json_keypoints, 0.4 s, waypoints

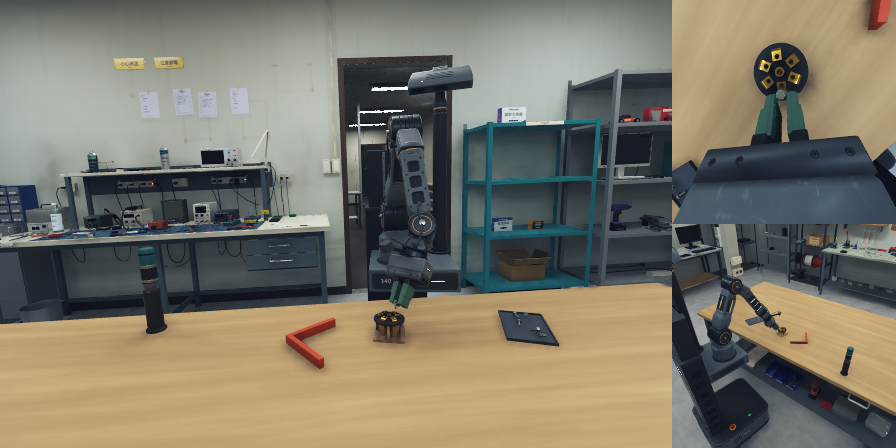R 506 -19 67, 48 -33 -82, -56 -83 0, 11. Base. Camera 1251 -54 369, -98 -14 -15, -14 99 -4
{"arm": {"points": [448.3, 20.5, 165.3, 514.3, -6.1, 67.4, 497.0, -31.7, 67.5]}, "base": [0.0, 0.0, 0.000]}

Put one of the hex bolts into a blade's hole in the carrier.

{"arm": {"points": [452.4, 17.7, 162.7, 518.1, -10.7, 65.4, 502.1, -33.9, 65.5]}, "base": [0.2, 0.0, 0.001]}
